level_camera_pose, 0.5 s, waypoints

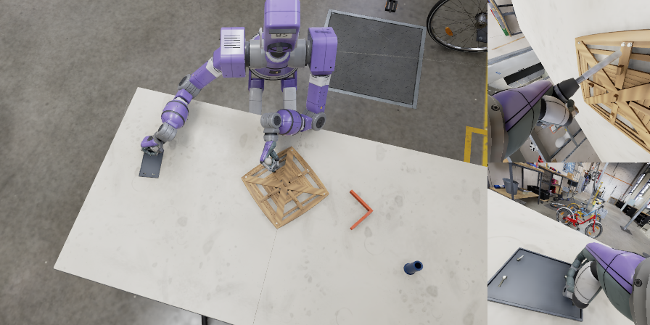R -511 1692 788, -6 98 -20, -96 0 28, 0, tips 18 41 105, 19 54 107, 6 45 63, -10 43 56. L 97 1538 627, 59 35 -73, 81 -34 49, 0, tips 35 -64 102, 20 -39 67, 6 -38 66, -9 -35 60. Base. Camera 1689, -3 92 40, 100 3 0
R372923447494598480404500528000t500500500i500500500m500500500r500500500 L524884407559535427581466549000t500500500i500500500m500500500r500500500 B500500500

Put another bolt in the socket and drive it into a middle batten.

R380918443494597475401498514000t500503499i501496498 L524880406556535425583474550000t499500500i500492490m500492493r500492493
